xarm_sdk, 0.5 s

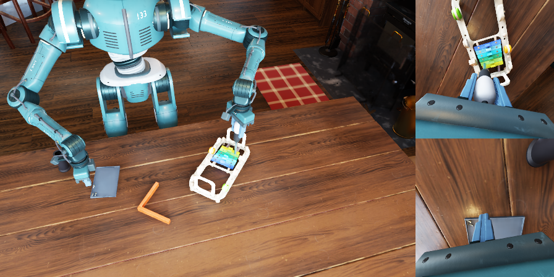R 469 -247 34, 0 0 -100, -100 0 0, 0. L 476 346 176, 0 0 -100, -95 -31 0, 34. Base. Camera 1309 -23 1074, -66 20 -72, 26 96 2
right.set_servo_cartesian([469.3, -246.6, 34.3, -179.8, -0.2, -90.1])
right.set_gripper_position(0)
left.set_servo_cartesian([476.2, 346.2, 176.4, 179.8, 0.1, -71.8])
left.set_gripper_position(265)
base.move(0.0, 0.0, 0.0)

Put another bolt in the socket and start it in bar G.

right.set_servo_cartesian([469.1, -246.7, 34.1, -179.8, -0.2, -90.1])
left.set_servo_cartesian([475.9, 345.6, 171.0, 179.8, 0.1, -71.8])
left.set_gripper_position(0)
base.move(-0.1, -0.2, 0.0)
